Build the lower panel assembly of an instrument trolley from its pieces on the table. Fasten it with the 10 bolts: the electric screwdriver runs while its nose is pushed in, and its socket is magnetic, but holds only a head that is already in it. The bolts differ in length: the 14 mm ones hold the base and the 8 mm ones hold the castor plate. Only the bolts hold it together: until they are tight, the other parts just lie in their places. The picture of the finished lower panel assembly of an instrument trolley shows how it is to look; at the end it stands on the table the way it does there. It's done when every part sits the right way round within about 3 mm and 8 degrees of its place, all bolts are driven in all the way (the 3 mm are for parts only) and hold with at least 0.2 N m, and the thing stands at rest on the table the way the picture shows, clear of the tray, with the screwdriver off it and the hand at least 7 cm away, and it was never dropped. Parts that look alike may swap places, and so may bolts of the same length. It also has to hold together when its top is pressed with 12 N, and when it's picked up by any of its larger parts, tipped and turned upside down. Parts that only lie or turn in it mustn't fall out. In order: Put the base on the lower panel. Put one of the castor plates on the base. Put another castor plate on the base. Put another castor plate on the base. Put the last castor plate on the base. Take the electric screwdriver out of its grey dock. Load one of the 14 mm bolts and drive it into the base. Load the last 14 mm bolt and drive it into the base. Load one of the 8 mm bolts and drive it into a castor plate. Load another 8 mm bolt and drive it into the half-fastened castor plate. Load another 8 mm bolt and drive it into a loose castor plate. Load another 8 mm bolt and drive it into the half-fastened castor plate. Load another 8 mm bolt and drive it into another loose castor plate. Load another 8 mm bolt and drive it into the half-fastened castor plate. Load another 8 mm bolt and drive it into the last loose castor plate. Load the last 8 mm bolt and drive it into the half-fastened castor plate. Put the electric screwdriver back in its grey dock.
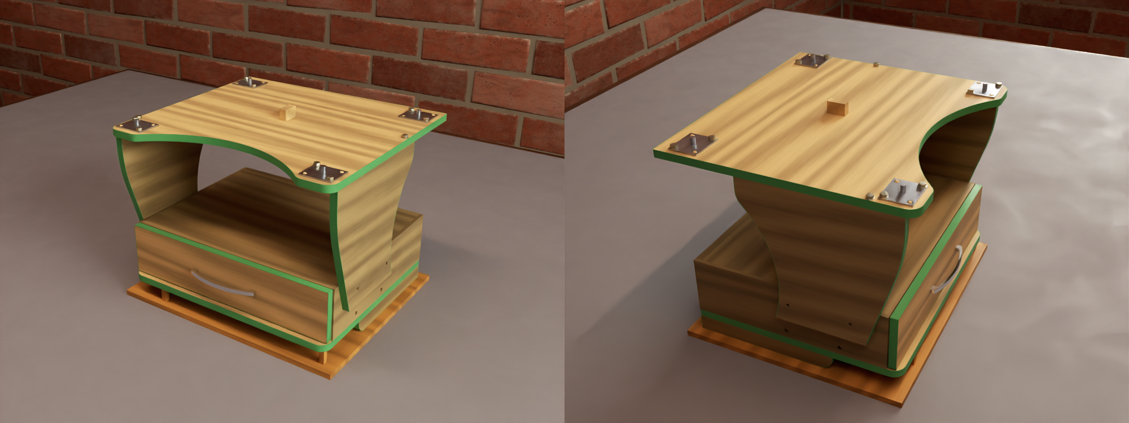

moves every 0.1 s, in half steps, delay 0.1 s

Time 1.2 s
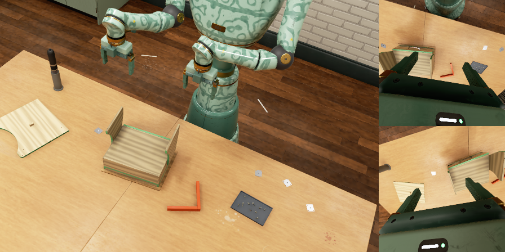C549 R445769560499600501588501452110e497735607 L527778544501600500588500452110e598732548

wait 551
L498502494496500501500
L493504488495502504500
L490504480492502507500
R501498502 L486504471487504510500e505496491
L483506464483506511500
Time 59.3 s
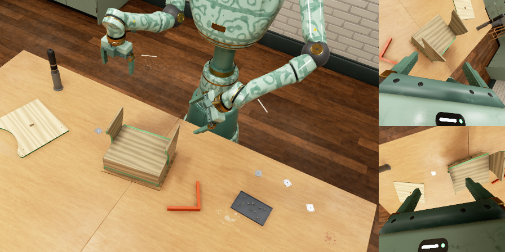C549 R445769561499600501588501452110e497735607 L523780510439577516489472595110e616707524

L629536441464548448500e510474487
L621524442472540451500e509476490
L608512446476534458500e507478491
L595506453482528462500e508484493
L580498459487520467500
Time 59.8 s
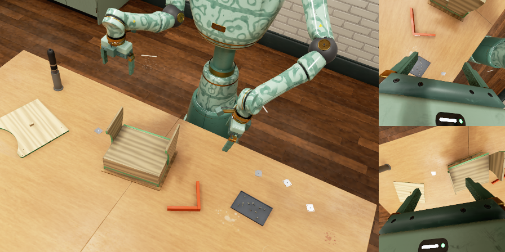C549 R445769561499600501588501452110e497735607 L553788495480598507522498598110e620701521

L563496468489514472500e503490497
L544494476493510481500
L528498489496506489500
L513498495498504494500
hold
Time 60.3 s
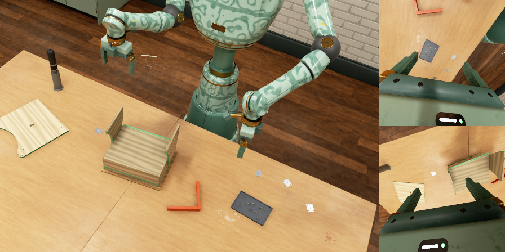C549 R445769560499600501588501452110e497735607 L566787489499600500532500595110e622698520

hold
hold
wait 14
R496496500501496504500
R489492500506492509500
R483484500510486513500
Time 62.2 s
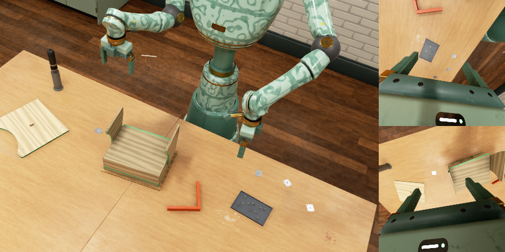C549 R444768560497600502589503454110e497735607 L566787489499600500532500595110e621698520

R475476502515480520500
R466468501519474527500
R460458501525468531500e484492492
R452446504533464539500
R442432511540462546500e475494497
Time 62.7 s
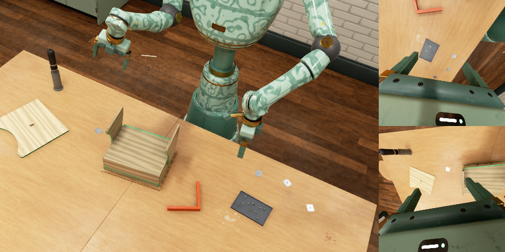C549 R436760561473595516593530478110e494734605 L566787489499600500532500595110e621698520

R431420521553462552500e467498505
R420408541570462560500e458504519
R413392561590462569500e452514541
R420374569611466578500e443520566
R447364560626472583500e436522586
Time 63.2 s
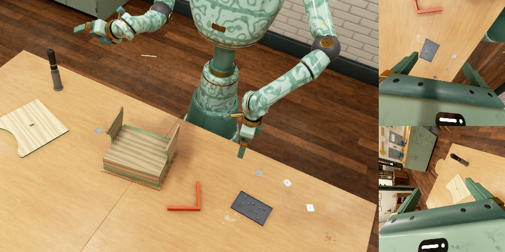C549 R416736570422545544562566542110e485734609 L566787489499600500532500595110e621698520

R489360532639480588500e434518602
R539370499645490597500e432510609
R585390470640498607500e430496610
R625424447629502621500
R659470436617502634500e422464601
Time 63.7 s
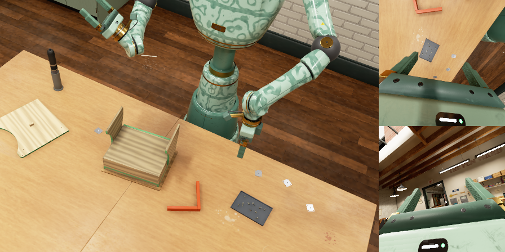C549 R423703572434426513520499598110e468737634 L566787489499600500532500595110e621698520

R682516437598506642500
R689542450567516645500e427446544
R684552464529526646500e435446505
R670556479489528645500e444448479
R647570495460524641500e452450466
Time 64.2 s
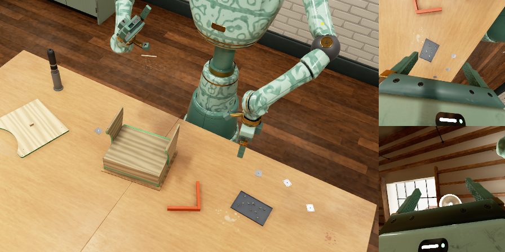C549 R470708559543420458558489580110e450726649 L566787489499600500532500595110e621698520

R615590507441516638500e455448462
R578612516427506635500e458446465
R539624521418496628500e461444468
R504628520409482621500
R479616517404466610500e469446467
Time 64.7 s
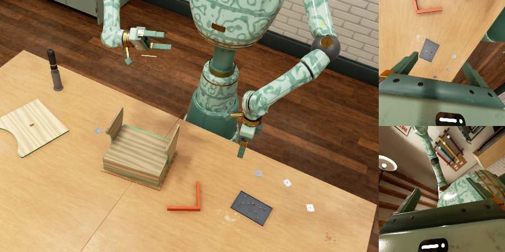C549 R493735563598494480515588545110e439714641 L566787489499600500532500595110e621698520

R460598514406450598500
R451576507412438585500e481448463
R444560499420430573500
R435546494427426564500
R429536490435424559500
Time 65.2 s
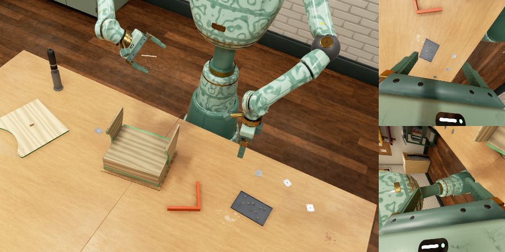C549 R481759565578563503445570455110e434701632 L566787489499600500532500595110e621698520

R423524486444424555500
R422512482455426553500
R423504479463430547500
R425496479470434544500
R429490479477442539500
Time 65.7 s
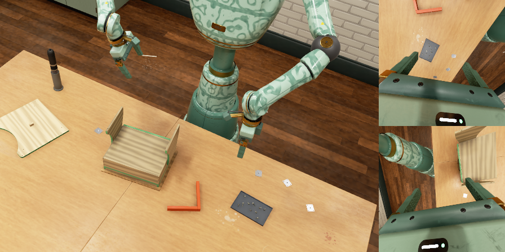C549 R459763560536593506475516405110e431691625 L566787489499600500532500595110e621698520

R437486478482448535500
R445486481487454531500
R455486484491462525500
R462486487493470520500
R473488492496480517500
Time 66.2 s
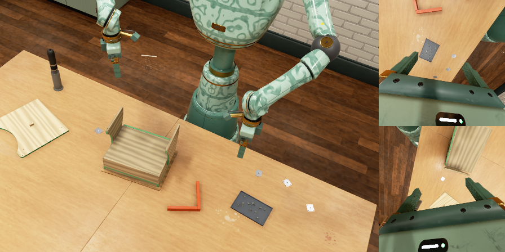C549 R444760554507600502516501401110e431684622 L566787489499600500532500595110e621698520

R483492496498488512500
R495496498498494505500
hold
R500498500500500500500
hold
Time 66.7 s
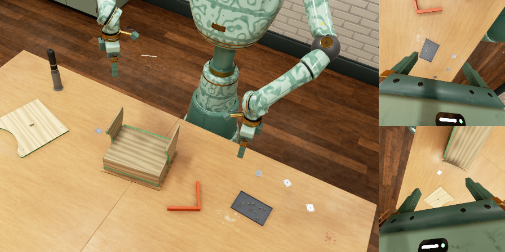C549 R441758553500600500524500403110e430682621 L566787489499600500532500595110e621698520

hold
R501500502
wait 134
L500498500
hold
R500498500 Le506508498
L501498502
hold
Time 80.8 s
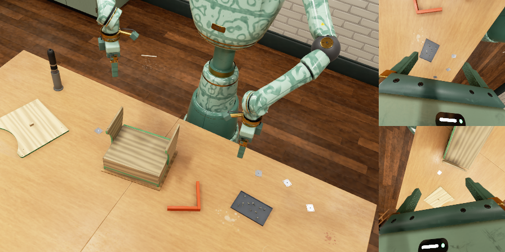C549 R441758553500600501524501403110e430682621 L566787489499600500532500595110e621699520

Re497508503 Le507508495
R501500502
Re495514504 Le509514494
hold
Re495518504 Le510516494
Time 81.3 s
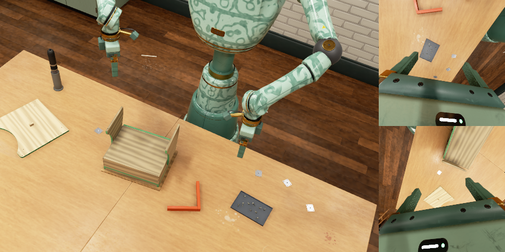C549 R441758553500600501524501403110e430684622 L566787489499600500532500595110e623701519

Le510516494
R501500502 Le512520493
L500496500e510516494
Le509518494
Le509518494
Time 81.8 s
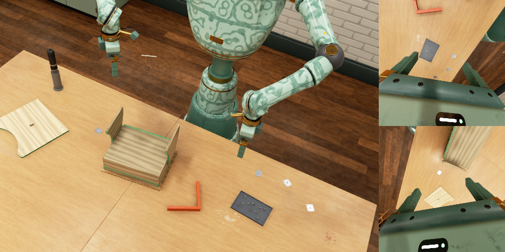C549 R441758553500600500524501403110e429689623 L566787489499600500532500595110e626705518

Le509520494
L500498500e509520494
Le509522494
Le509524494
Le509524494
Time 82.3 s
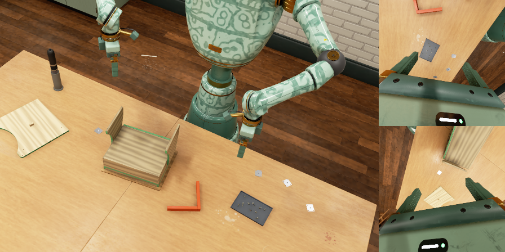C549 R441758553500600500524501403110e428695624 L566787489499600500532500595110e629710517

Re498522501 Le509524494
Re498522501 Le509524494
R501498502e498524501 Le507524495
Re497526499 Le507526495
Re497526499 Le507526495
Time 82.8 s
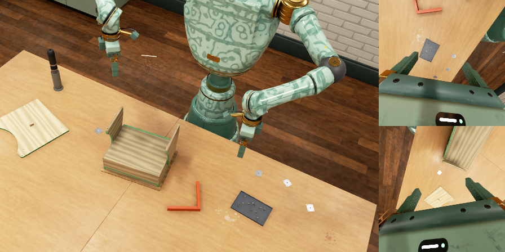C549 R441758553500600500524500403110e427701624 L566787489499600500532500595110e632717516

Re497526499 Le506526493
Re499526498 Le506526493
Re499526496 Le506526493
Re499524496 Le506526493
Re499524496 Le503526492
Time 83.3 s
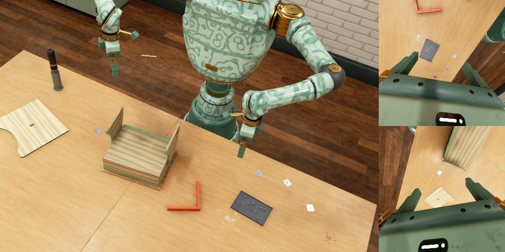C549 R441758553500600500524500403110e426708624 L566787489499600500532500595110e634723514

Re499524496 Le503526492
Re500524496 Le503526492
Re500522496 Le501524493
Re500522496 Le501524493
Le501522493
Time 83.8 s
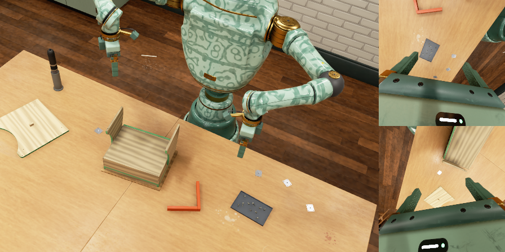C549 R441758553500600500524500403110e426714623 L566787489499600500532500595110e635730513

Le500522494
hold
R500500500e500514496 L501500502e500520496
hold
Re500520496 Le500522494
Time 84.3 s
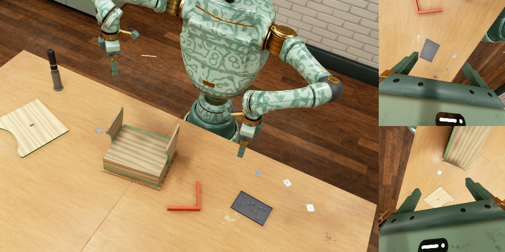C549 R441758553500600501524501403110e426719622 L566787489499600500532500595110e635735512

R500500500
Re500518496 L501504502e500520494
hold
Re502514495 Le500516494
L500498500
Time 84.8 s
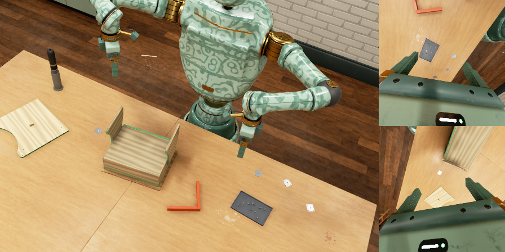C549 R441758553500600500524500403110e426723621 L566787489499600500532500595110e635740511

hold
L500498500e499506496
hold
hold
hold
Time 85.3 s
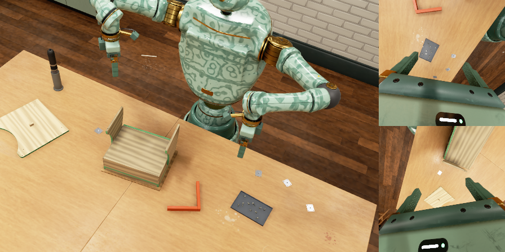C549 R441758553500600501524501403110e426725620 L566787489499600500532500595110e635742510

hold
hold
hold
hold
hold
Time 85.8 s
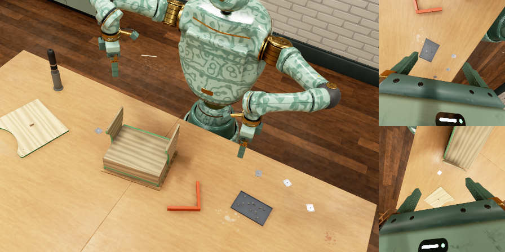C549 R441758553500600501524501403110e426725620 L566787489499600500532500595110e635742510

hold
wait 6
R500508500 L500506500
R499520498 L500520500e498520494
R499534498 L500534500e499538492
R499546498502500499500 L499546498502500499500e500552489
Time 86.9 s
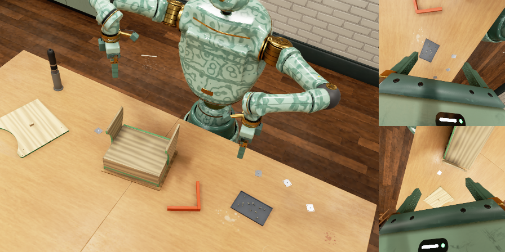C549 R441760553500600500524500403110e425726620 L566789489499600500532500595110e635743510

R499554498 L499554498e499558487
R500562500 L501564502e502568484
R500566500 L501566502e502574484
R500568500e491560499 L500568500e503576481
R501566502e490562497 L500566500e503574480
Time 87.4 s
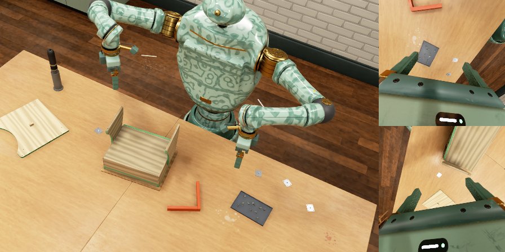C549 R440776552500600501524501403110e422741619 L566805488500600501532499595110e635760507

R501562502e490566497 L501564502e504570479
R501554504e490562496 L501554502e504564479
R501542504e493552499 L501542502e504552479
R501530504e496540500 L501532504e505540481
R503516503 L503518503e505524485
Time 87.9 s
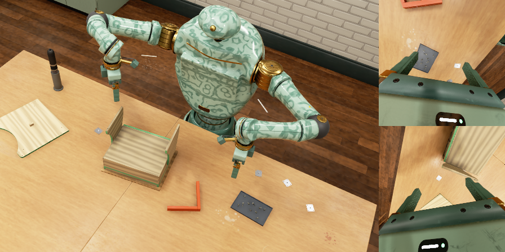C549 R440791552500600501524501403110e418757618 L566820488500600501532499595110e636778503

R501504504500500500500e503510503 L503504501498500501500
Le501502493
Re503496503
L501498502
hold
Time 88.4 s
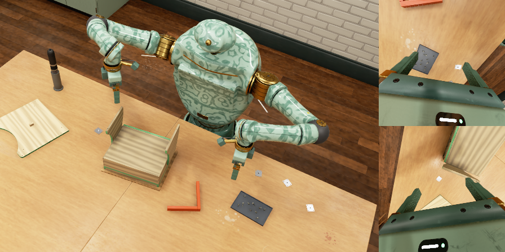C549 R441793552500600501524501403110e418760618 L566822488499600500532500595110e637781502

hold
hold
hold
hold
hold
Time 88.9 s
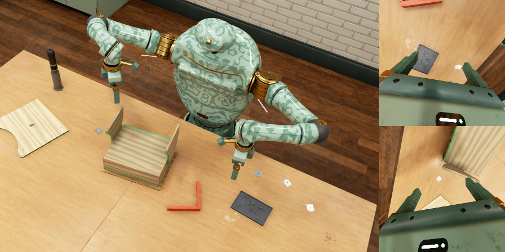C549 R441793553500600501524501403110e418759618 L566822489499600500532500595110e637780502

hold
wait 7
E491490
E469464
E440432
E418407
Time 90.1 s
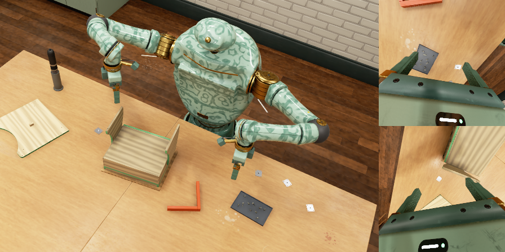C549 R441793553500600501524501403110e418760618 L566822489499600500532500595110e637780502

E412401
E427417
E454448
R501500501
hold
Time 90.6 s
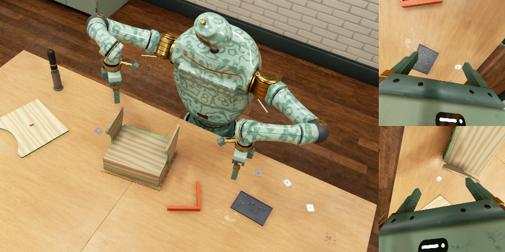C549 R441793553500600501524501403110e418760618 L566822489499600500532500595110e637780502

hold
hold
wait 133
R501498501500500500495
R499496501499504501500 L506500500500498500500
R494496500499510501472 L513502498501498499489
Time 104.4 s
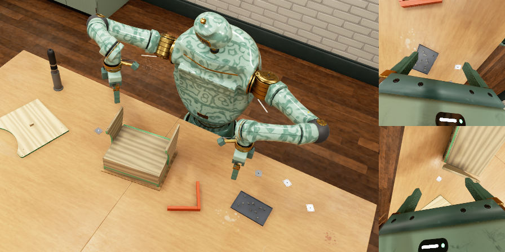C549 R441793553500600501524501403105e418760618 L566822489499600500532500595110e637780502

R485488502499528501500 L531508493500496497500
R470480503496550502475 L553516486500494494488
R461476505494566503500 L576522482500490492500
R454476507494576503482 L590520478500488492488
R449484505494582503500 L596522474500488492500
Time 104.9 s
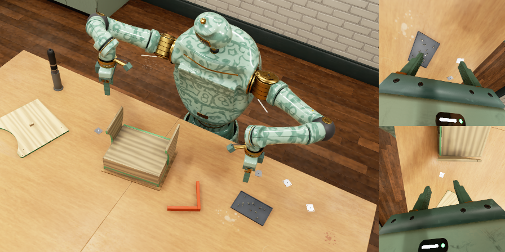C549 R434789554498600498484498401041e418759620 L579826485504600501526498597075e644782506

R445494504493590502492 L599526471501488490488
R445508504492592500500 L598530472499488489500
R448516504492590500500 L598530475499488489488
R451522504492588500500 L601526478498488490500
R451526504492588500500 L601522478498488490488
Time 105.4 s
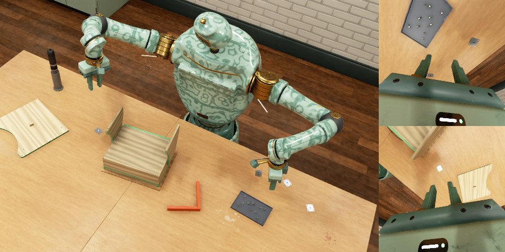C549 R420790555495600494417493445029e417763624 L605834478512599502515496599051e656785517

R448530507490588499500 L599524477498488487500
R447532508487590499500 L598528475498488487488
R445534507487592499500 L596532474497488489500
R449536505487592496500 L598532475497488489490
R448538504486592495500 L594530477498488490500
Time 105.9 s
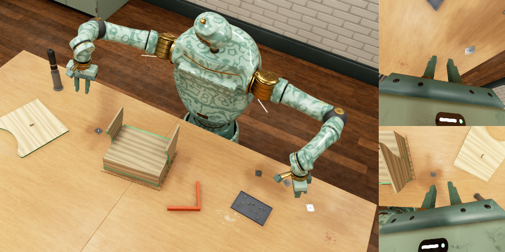C549 R407799557491599490403493524029e415771627 L631841471520598502503497600017e664788526

R445540504486592495500 L585526477498490490497
R445538504486592495500 L564528483497492492500
R446538503484592494500 L540532488
R446538503483590492500 L522534493497498497500
R446538503483590492500 L508532497
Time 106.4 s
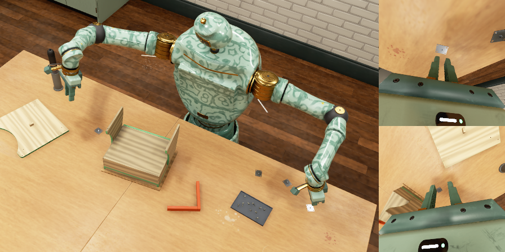C549 R393810557487598486454506589029e413779630 L648849467526596503496498600014e666789530

R446536503483590492500 L501526499
R446536503480592493500 L500516500
R446536503478592491500 L499506501500500500500
R446536506480590490500
R448536504478590488500
